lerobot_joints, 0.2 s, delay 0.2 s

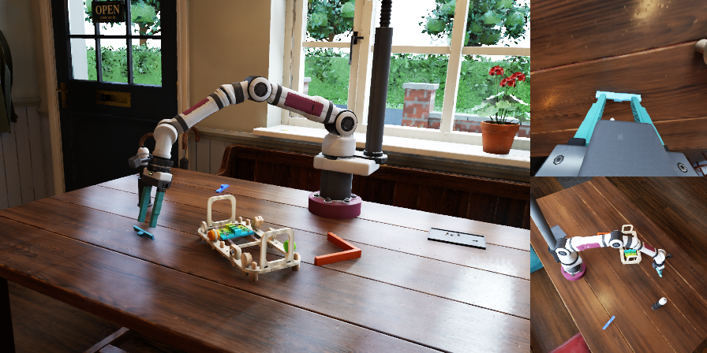R joints 38 65 56 -5 53 138, 487 -354 40, 27 -7 -96, 27 96 0, 46. Camera 1375 488 471, -85 -46 -24, -49 87 3
{"j1.pos": 38.4, "j2.pos": 64.7, "j3.pos": 56.1, "j4.pos": -5.3, "j5.pos": 52.6, "j6.pos": 138.0, "grip.pos": 57}

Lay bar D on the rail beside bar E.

{"j1.pos": 37.6, "j2.pos": 71.0, "j3.pos": 45.3, "j4.pos": -7.2, "j5.pos": 57.0, "j6.pos": 138.4, "grip.pos": 37}
